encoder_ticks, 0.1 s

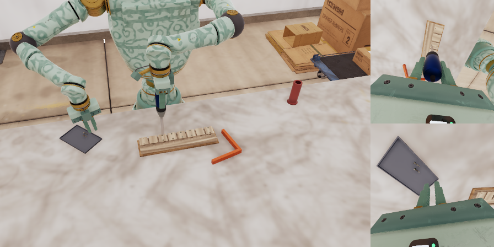R joints 51 67 -65 112 98 -90 54, 402 -323 827, 0 11 -99, -25 96 10, 13. L joints 98 2 -91 77 124 -107 19, 486 -52 985, 0 -2 -100, -100 -1 0, 37. Torso joints 318. Base. Camera 1365 -165 1711, -71 16 -69, 22 98 0
2627,2809,1312,3324,3161,1028,2663,13,3160,2069,1016,2921,3462,833,2266,37,318,0,0,2048

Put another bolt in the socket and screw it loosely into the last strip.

2603,2824,1299,3323,3104,1023,2545,14,3162,2069,1016,2920,3464,832,2267,27,318,0,0,2048
